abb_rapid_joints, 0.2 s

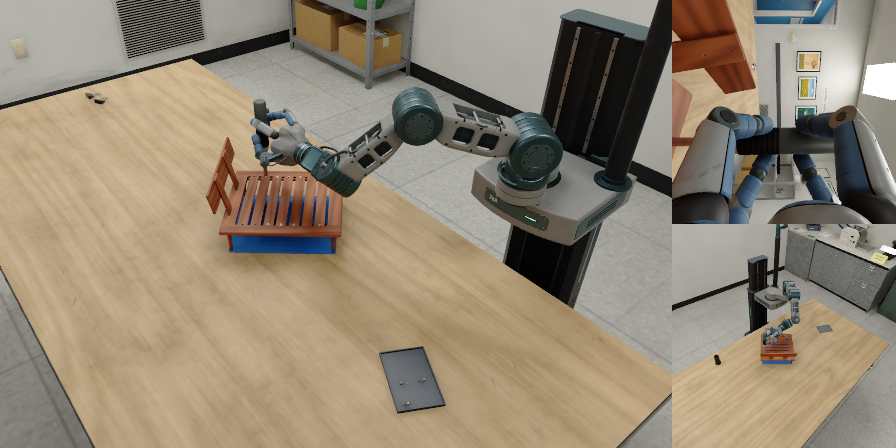R joints -25 64 66 76 63 -31 90, 507 -518 989, 1 -100 2, -71 1 71, 41, tips 0 -31 156, 32 0 156, 0 30 155, -29 0 155. Torso joints 568. Base. Camera 1289 658 1746, -52 -60 -61, -75 66 0
MoveAbsJ [-24.6,63.9,65.8,75.7,63.3,-30.9,89.6], vmax, fine, tool0;
g_MoveTo 41.3;
Set_thumb [0.0,-30.7,156.2];
Set_index [31.8,0.0,155.6];
Set_middle [0.0,29.6,155.5];
Set_ring [-29.4,0.0,155.5];
Set_torso [568.2];
Set_base [0.0,0.0,0.0];

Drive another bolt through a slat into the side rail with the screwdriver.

MoveAbsJ [-24.5,63.8,66.6,75.4,63.3,-30.9,90.0], vmax, fine, tool0;
g_MoveTo 26.4;
Set_thumb [-2.0,-3.8,143.2];
Set_index [4.9,-12.0,142.2];
Set_middle [-12.0,2.1,140.8];
Set_ring [9.6,-10.0,131.0];
